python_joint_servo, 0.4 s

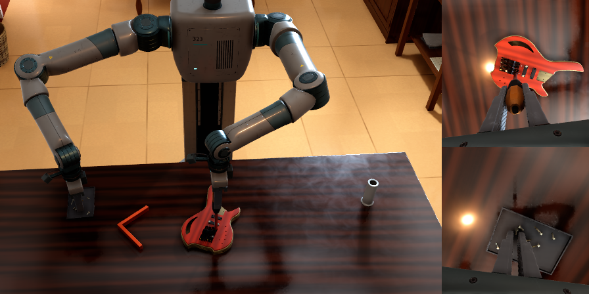R joints 72 73 -100 101 -102 64 104, 494 -512 17, 0 0 -100, -95 -30 0, 9. L joints 97 9 -108 82 -80 74 -19, 640 -22 185, 0 -1 -100, -100 -2 0, 27. Torso joints 731. Base. Camera 1805 -134 1547, -72 7 -69, 8 100 3
right.servo_j([1.252, 1.274, -1.749, 1.770, -1.779, 1.115, 1.823])
right.gripper.move(0.009)
left.servo_j([1.701, 0.162, -1.889, 1.432, -1.397, 1.294, -0.323])
left.gripper.move(0.027)
torso.move(0.731)
base.move(0.000, 0.000, 0.000)

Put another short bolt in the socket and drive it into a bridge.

right.servo_j([1.248, 1.270, -1.750, 1.762, -1.776, 1.112, 1.818])
right.gripper.move(0.010)
left.servo_j([1.701, 0.162, -1.889, 1.434, -1.398, 1.293, -0.321])
left.gripper.move(0.000)
